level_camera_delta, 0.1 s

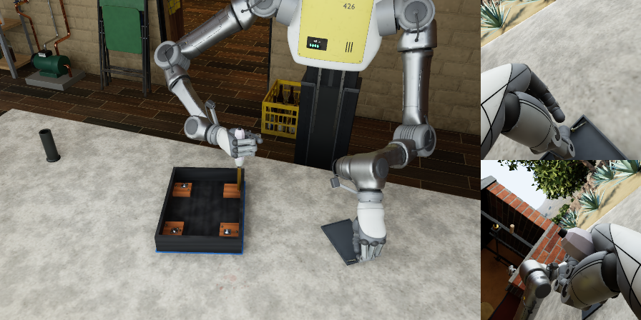R 72 650 983, 100 -5 -3, -3 -5 -100, 0, tips 23 66 114, 22 45 69, 5 44 69, -10 40 64. L 313 835 716, -4 100 0, -5 0 100, 0, tips 18 -39 123, 19 -62 124, 7 -47 80, -11 -43 71. Base. Camera 863, 0 59 81, 100 0 0

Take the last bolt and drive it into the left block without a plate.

R500502500501500499500t501503498i501506493m500503497r499507494 L500500500t500500500i500500500m500500499r500500500
